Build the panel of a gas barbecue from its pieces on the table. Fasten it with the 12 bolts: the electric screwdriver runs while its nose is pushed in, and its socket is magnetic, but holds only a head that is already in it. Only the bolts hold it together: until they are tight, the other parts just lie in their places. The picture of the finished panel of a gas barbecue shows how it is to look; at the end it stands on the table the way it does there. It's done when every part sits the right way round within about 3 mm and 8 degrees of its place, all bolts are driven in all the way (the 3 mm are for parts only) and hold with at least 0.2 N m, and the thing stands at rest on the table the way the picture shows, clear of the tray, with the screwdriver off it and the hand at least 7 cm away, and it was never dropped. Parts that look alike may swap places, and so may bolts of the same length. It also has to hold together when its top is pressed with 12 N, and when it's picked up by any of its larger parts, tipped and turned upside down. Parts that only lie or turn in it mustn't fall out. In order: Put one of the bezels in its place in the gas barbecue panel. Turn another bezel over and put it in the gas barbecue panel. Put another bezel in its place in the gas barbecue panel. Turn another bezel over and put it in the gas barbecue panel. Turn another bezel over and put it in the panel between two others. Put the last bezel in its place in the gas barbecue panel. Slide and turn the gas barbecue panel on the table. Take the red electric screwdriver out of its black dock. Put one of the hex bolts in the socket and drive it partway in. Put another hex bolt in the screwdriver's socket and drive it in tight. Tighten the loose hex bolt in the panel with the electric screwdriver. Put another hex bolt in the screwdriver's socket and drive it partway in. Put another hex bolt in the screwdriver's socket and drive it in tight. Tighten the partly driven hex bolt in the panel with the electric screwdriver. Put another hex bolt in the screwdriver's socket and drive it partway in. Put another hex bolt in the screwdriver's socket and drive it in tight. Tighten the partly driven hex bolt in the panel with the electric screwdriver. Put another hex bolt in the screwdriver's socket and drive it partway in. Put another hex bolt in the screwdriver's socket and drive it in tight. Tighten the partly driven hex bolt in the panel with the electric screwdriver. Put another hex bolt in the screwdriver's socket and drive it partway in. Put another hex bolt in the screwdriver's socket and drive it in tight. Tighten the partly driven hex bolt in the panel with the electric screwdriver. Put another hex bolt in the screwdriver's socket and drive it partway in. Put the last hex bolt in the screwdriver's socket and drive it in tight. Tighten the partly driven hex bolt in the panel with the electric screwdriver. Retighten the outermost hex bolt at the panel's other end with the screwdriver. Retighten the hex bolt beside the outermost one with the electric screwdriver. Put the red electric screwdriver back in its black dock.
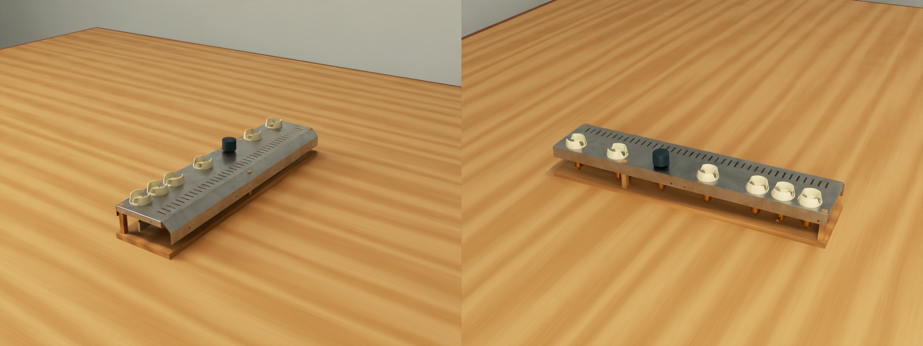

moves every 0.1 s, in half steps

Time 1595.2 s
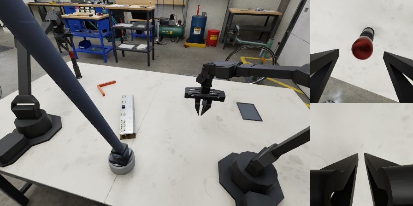C538 R550612375498600498402499521008 L358590518506599516496516401060

done
